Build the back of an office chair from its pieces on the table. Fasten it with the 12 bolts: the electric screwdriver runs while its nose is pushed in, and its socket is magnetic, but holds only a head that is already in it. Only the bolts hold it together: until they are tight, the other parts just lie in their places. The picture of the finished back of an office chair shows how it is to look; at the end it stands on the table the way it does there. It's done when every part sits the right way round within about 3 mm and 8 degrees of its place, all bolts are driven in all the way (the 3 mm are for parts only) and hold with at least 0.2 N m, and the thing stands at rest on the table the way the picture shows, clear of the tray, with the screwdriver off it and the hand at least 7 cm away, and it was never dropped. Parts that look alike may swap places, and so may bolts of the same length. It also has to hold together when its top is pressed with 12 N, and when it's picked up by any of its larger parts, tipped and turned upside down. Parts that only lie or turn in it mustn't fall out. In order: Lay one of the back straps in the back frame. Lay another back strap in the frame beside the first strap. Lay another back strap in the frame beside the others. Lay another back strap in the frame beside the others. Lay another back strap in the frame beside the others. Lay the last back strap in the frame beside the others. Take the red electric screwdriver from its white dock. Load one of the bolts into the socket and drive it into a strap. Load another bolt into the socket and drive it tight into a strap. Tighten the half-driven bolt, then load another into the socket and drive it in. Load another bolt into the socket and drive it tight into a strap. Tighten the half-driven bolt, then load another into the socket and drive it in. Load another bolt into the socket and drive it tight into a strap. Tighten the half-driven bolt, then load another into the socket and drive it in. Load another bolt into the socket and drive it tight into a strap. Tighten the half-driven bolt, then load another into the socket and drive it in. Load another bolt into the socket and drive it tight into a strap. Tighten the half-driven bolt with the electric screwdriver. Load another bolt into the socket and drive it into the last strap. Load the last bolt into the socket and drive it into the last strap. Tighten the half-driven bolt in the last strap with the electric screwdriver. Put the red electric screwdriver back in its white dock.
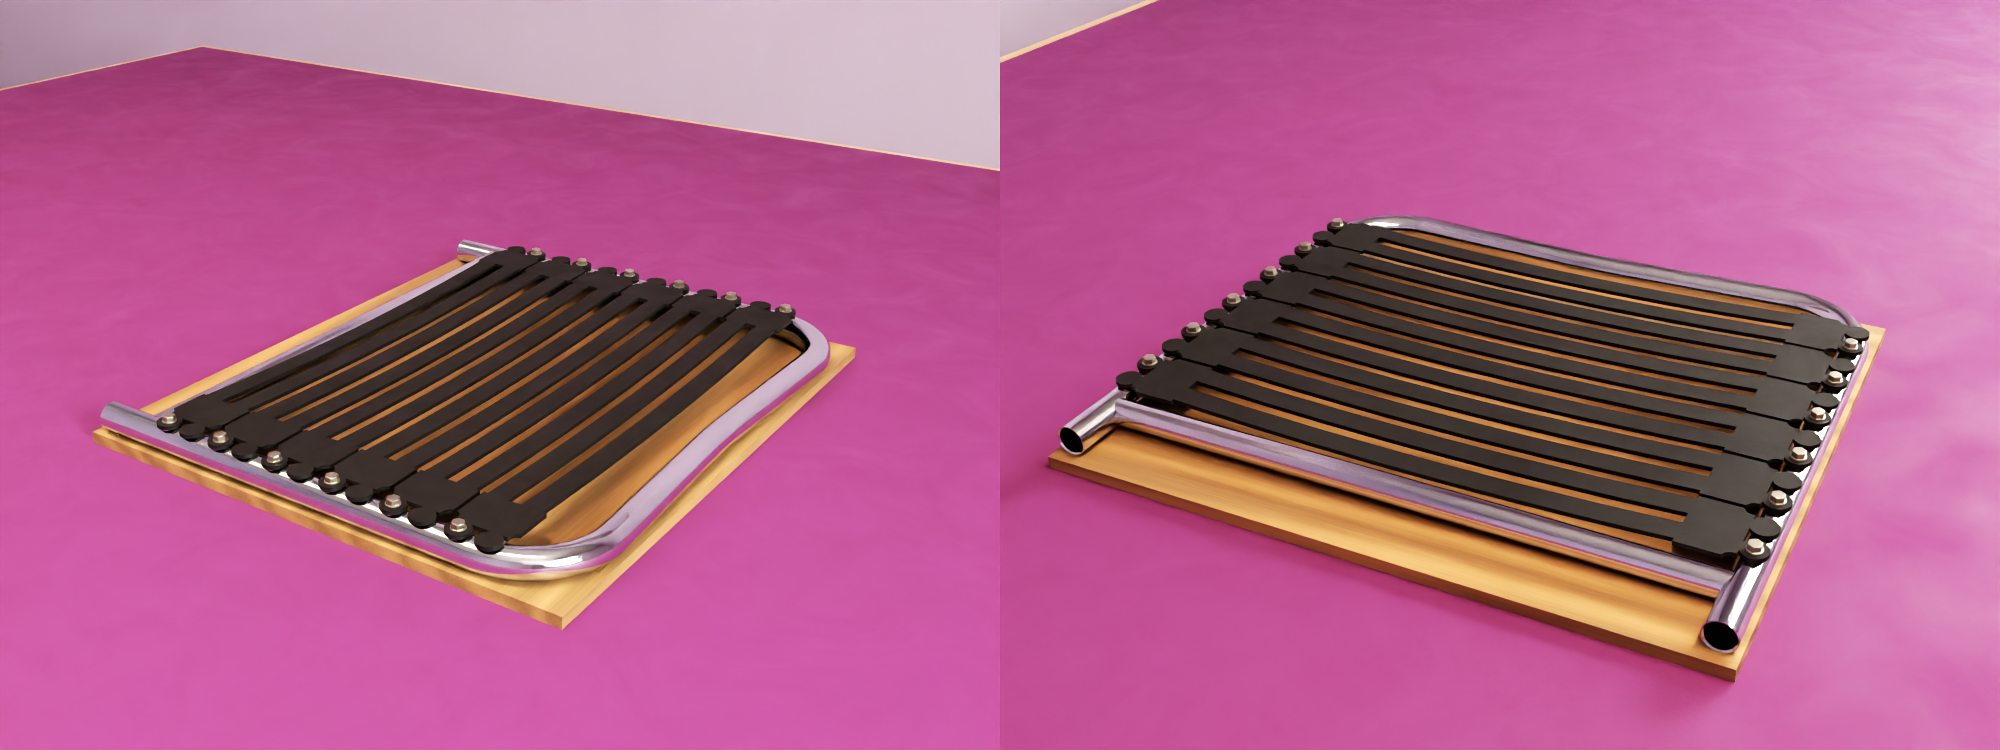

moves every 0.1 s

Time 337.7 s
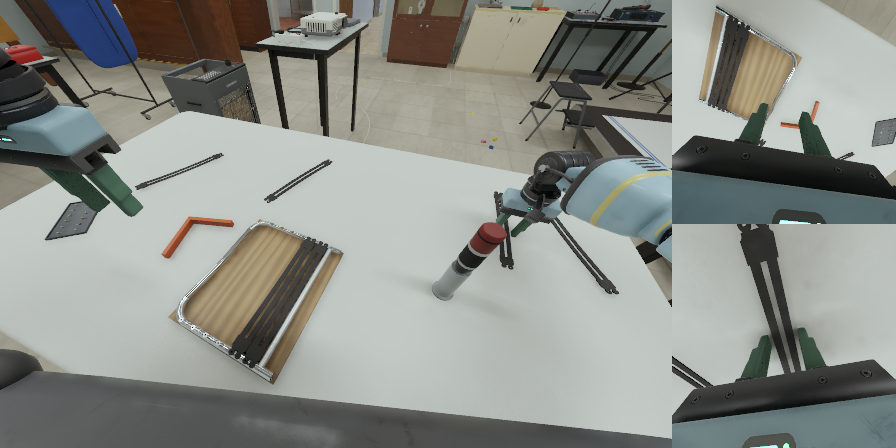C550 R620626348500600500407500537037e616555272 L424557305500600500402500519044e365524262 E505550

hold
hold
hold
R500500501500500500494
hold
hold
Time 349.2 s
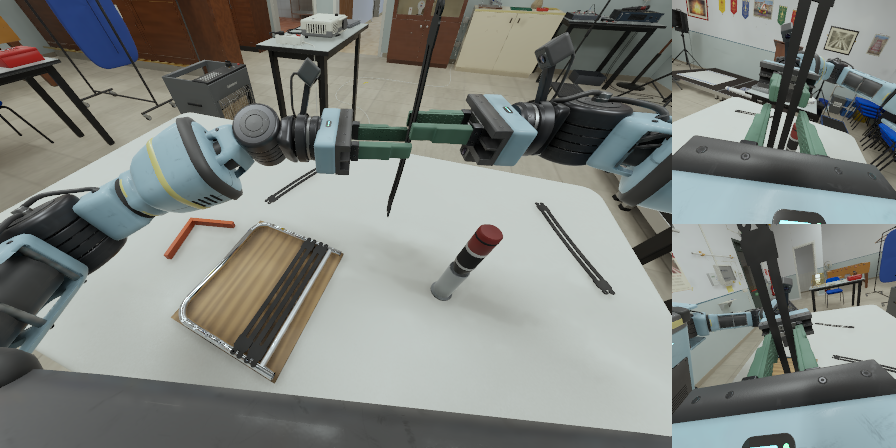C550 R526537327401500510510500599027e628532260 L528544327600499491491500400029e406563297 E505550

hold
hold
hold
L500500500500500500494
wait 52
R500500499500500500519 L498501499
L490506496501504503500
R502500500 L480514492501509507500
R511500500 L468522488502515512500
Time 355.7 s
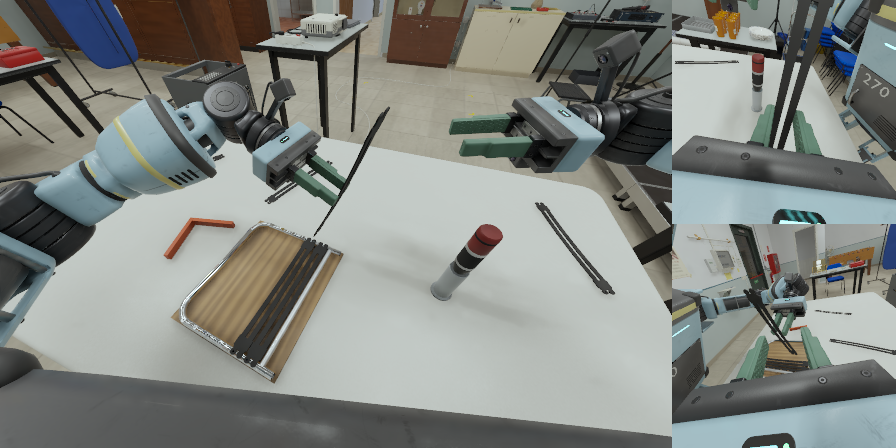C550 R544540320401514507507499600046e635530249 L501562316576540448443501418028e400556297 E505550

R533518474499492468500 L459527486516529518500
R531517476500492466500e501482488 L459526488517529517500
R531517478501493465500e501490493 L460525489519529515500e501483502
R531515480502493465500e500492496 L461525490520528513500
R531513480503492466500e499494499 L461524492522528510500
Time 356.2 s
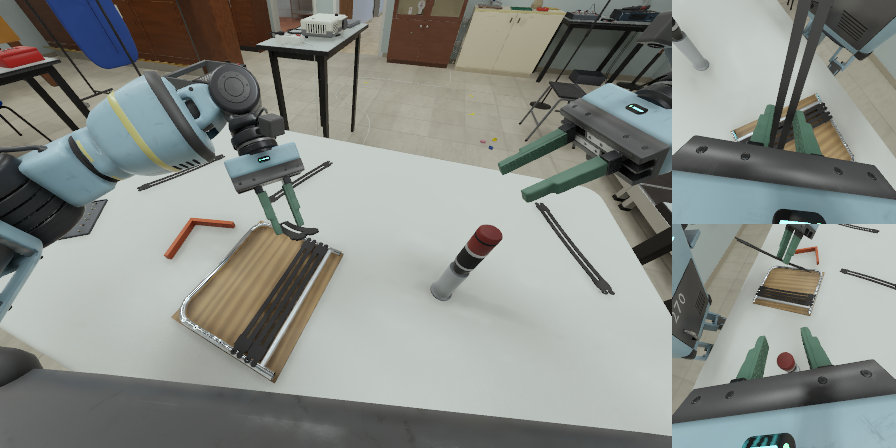C550 R561549308427568496493499600046e636522242 L479576310529575441409501458028e401548298 E505550

R531514480503492466500e499500500 L461526493522528508500
R534513480504493466500 L464528495523528505500e481493491
R535513479506493466500e501495495 L469534496523528503500e479491488
R535511478506492469500 L479540500523528500500
R534512478505493473500e505506491 L489548502522527498500
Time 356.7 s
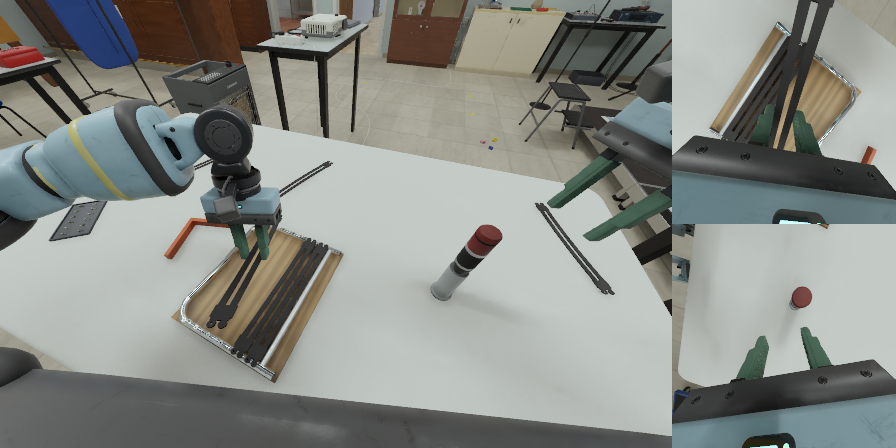C550 R579557296479598496480499598046e637520239 L462594307498596472401501510028e392546293 E505550

R528509483504495480500 L496549504520524496500
R519506488503497487500 L500547504517521495500
R509502494 L501538503511514496500
R503501498500499498500 L501529502507508497500
L500520501503504499500
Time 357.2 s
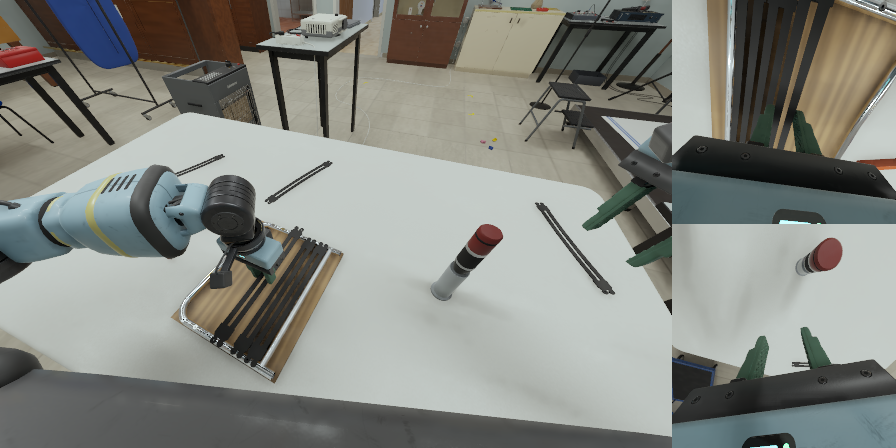C550 R588559291499600500475499597046e639523235 L461616309500600499409501542027e387556288 E505550

L500515500501501500500
L500508500
L500503500
hold
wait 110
L500501500
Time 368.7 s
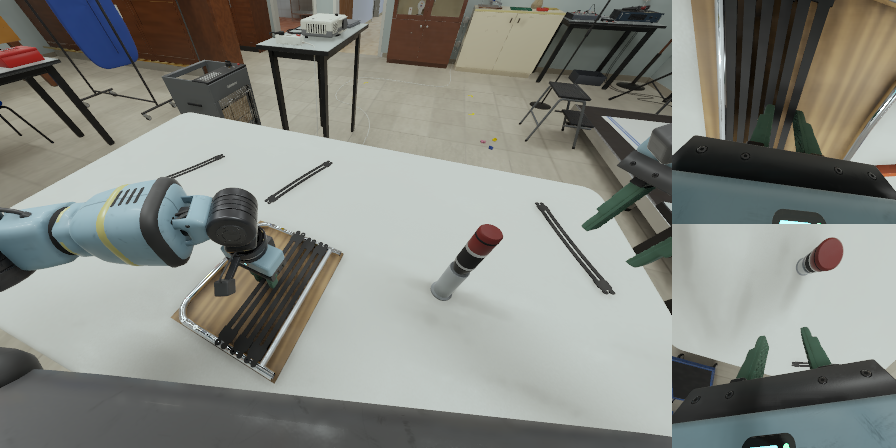C550 R588559291500600500474500597046e639522235 L461620309500600500410500543027e387558288 E505550

L499503501500501500500
L499505501
L499505501
hold
L500501500500500500514
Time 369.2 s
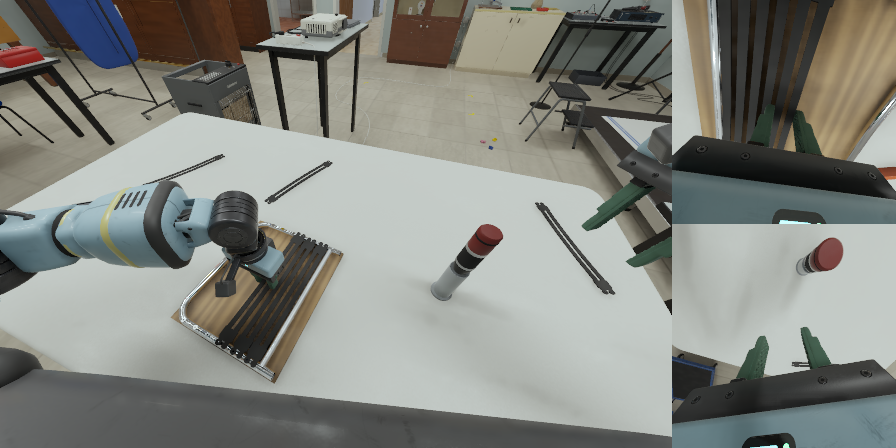C550 R588559291500600500474500597046e639522235 L461622309500600500410500544027e387559288 E505550

L500500500500500500505
hold
L500494500500500500494
L500485500500500500504
L500480500
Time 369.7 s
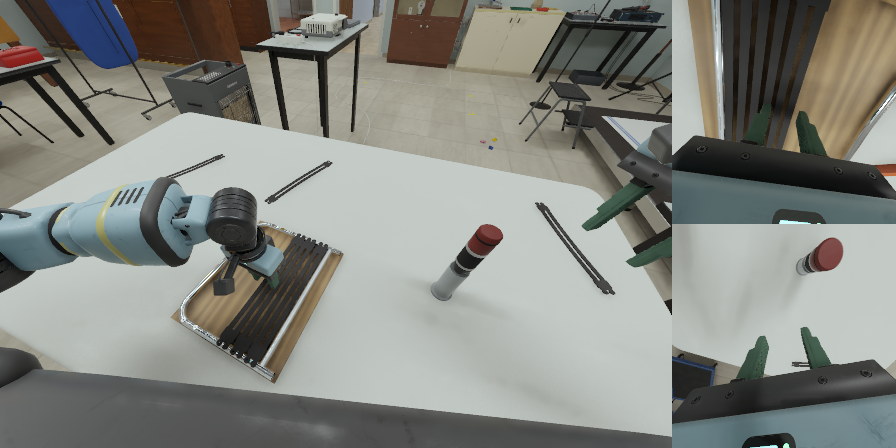C550 R588559291500600500474500597046e639522235 L461619309500600500410500544036e387558288 E505550

L500481500
L500487500
hold
hold
hold
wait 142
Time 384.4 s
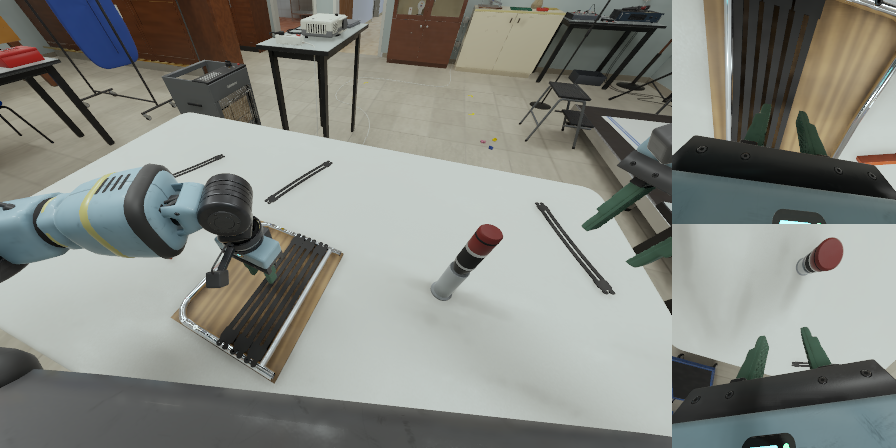C550 R588559291500600500474500597046e639522235 L461614309500600500410500544036e386555288 E505550

L501494502
L502484507
L505480519500500500504
L508485535
L511490547500501500500e523492516
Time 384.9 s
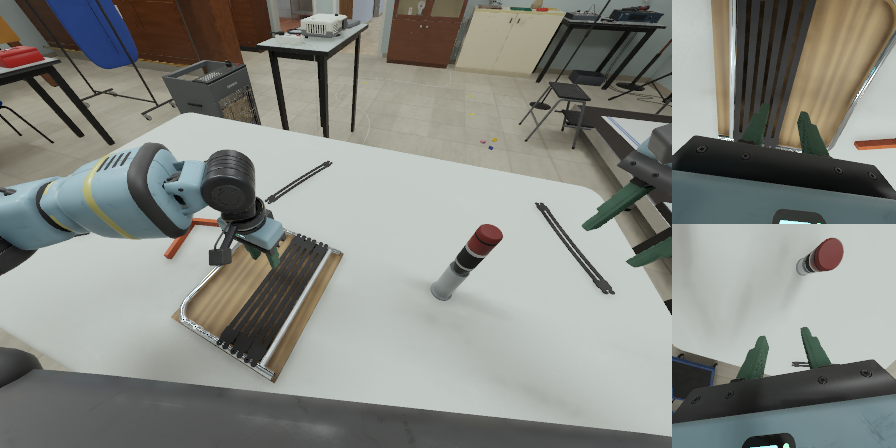C550 R588559291500600500474500597046e639522235 L463607318500600500410501544040e390553291 E505550

L512492551
L512494551
L513495552
L513495552501501500504
L513495553e539493515
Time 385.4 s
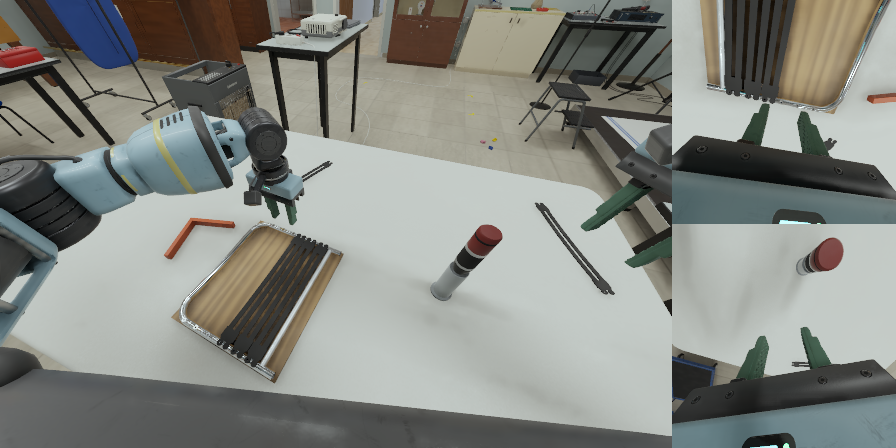C550 R588559291500600500474500597046e639523235 L470604345500600499411501545040e407551300 E505550

L511496550501501500505
L510495546
L509496540
L508497531
L505499520
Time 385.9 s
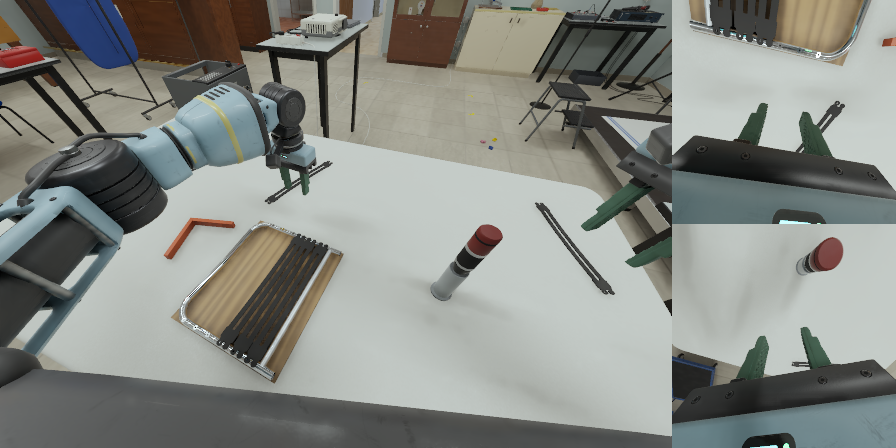C550 R588559291500600500474500597046e639523235 L475602368501600499411501546045e430547305 E505550

hold
L500500503
hold
hold
hold
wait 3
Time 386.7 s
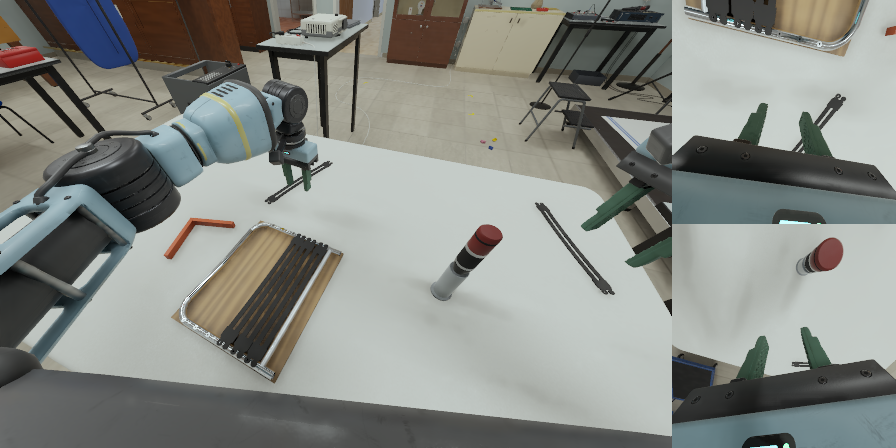C550 R588559291500600500474500597046e639523235 L476602370500600500411500546045e433547306 E505550

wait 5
B500503498
B501507496
B502512493
B503517491
B504521489
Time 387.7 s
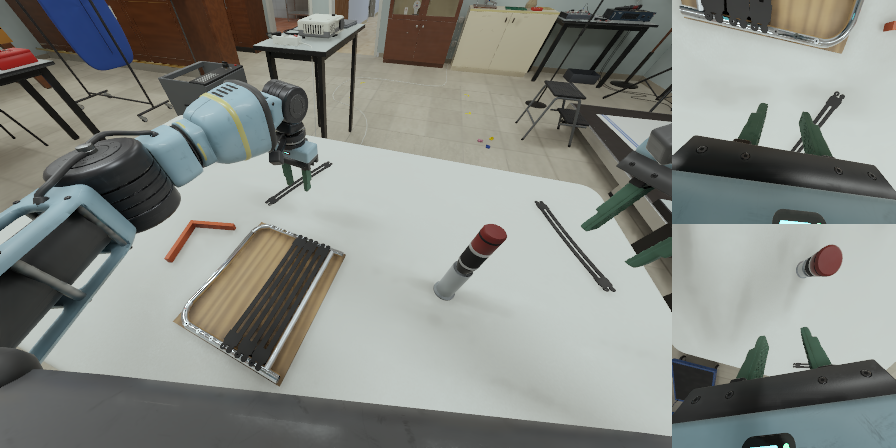C550 R588559291500600500474500597046e639523235 L475601370500600500411500546045e432547306 E505550

L499500500 B505524487
B505528485
B505531483
B506533481
B507535480
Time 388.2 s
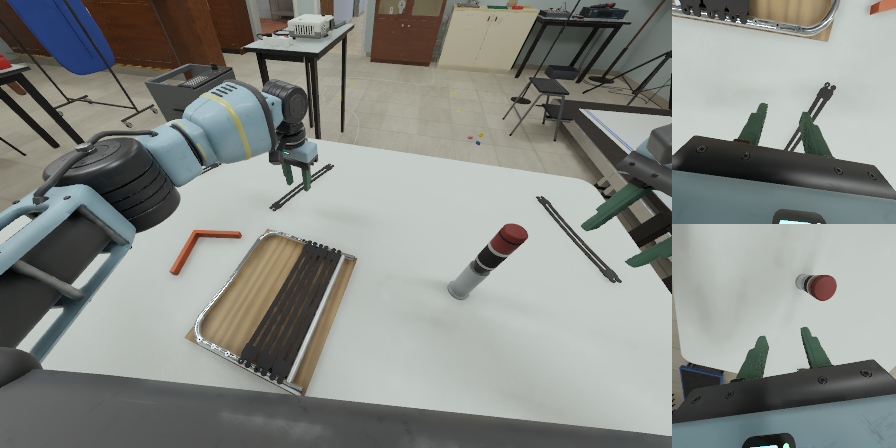C550 R588559291500600500474500597046e639523235 L475601370500600500411500546045e433547306 E505550

B507536480
B507537480
B507537479
B507538479
B507537480
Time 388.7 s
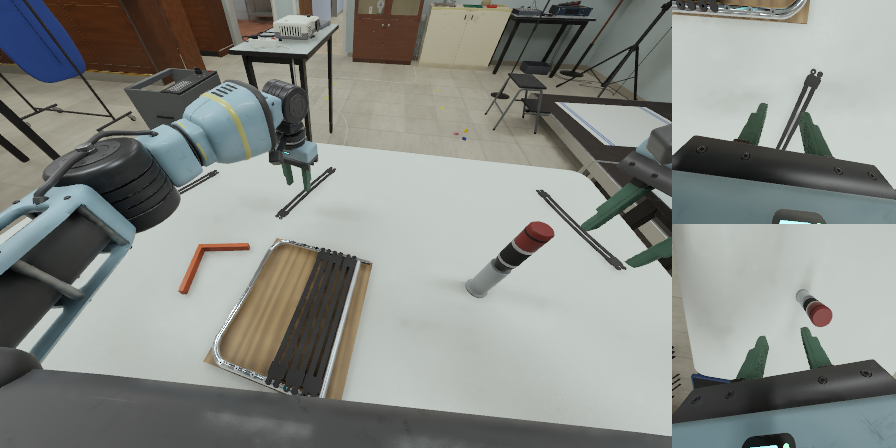C550 R588559291500600500474500597046e639523235 L476601370500600500411500546045e433547306 E505550

B506536480
B506534481
B506531482
B505528484
B504525486
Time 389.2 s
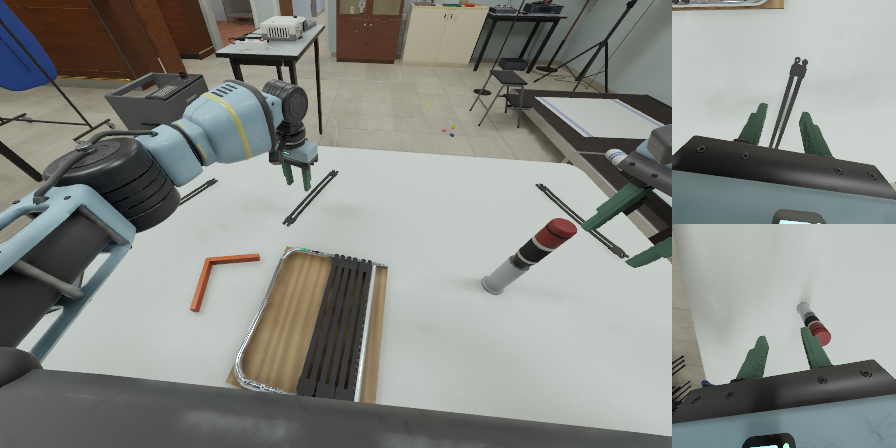C550 R588559291500600500474500597046e639523235 L476602370500600500411500546045e433547306 E505550

B504522488
B503518491
B502513493
B502508495
B501504497
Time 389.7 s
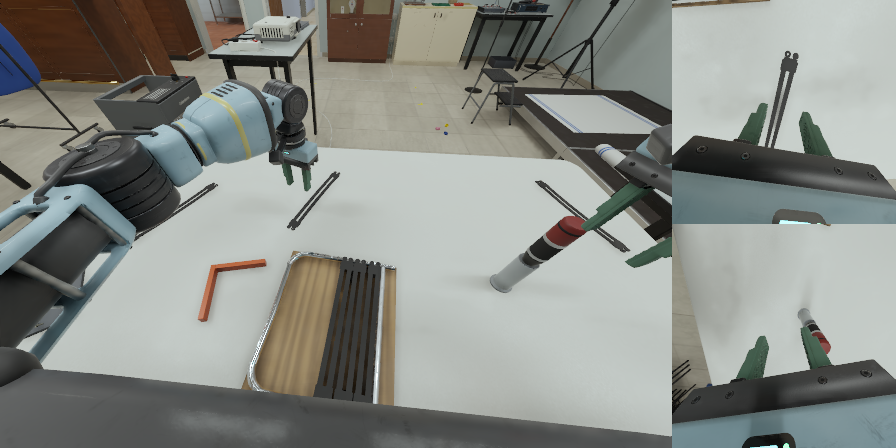C550 R588559291500600500474500597046e639523235 L476601370500600500411500546045e433547306 E505550

hold
hold
hold
hold
hold
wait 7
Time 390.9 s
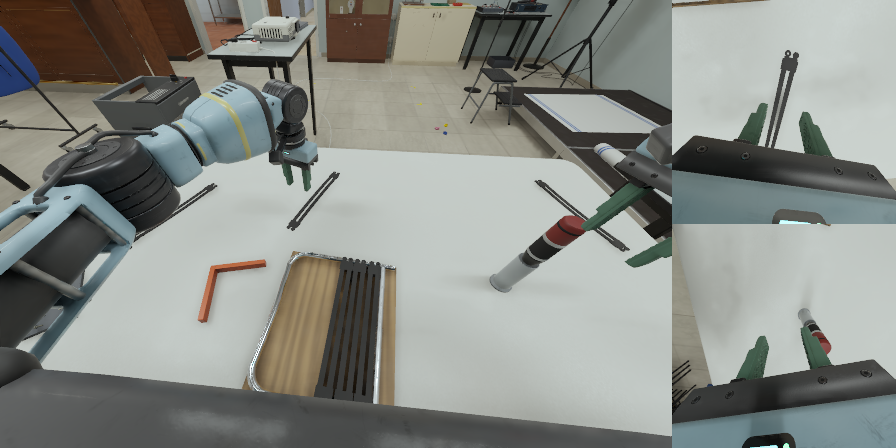C550 R588559291500600500474500597046e639523235 L475601370500600500411500546045e433547306 E505550

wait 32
L500502500
L500509500
L501519500
L501529500
L501535500
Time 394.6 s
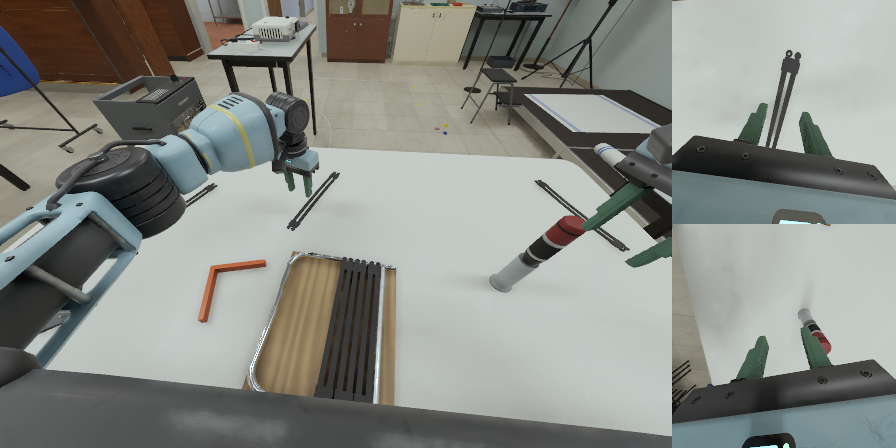C550 R588559291500600500474500597046e639523235 L476609370500600500411500546045e434551305 E505550

L501532500500501500500
L501526500
L500520500
L499516501
L500513501
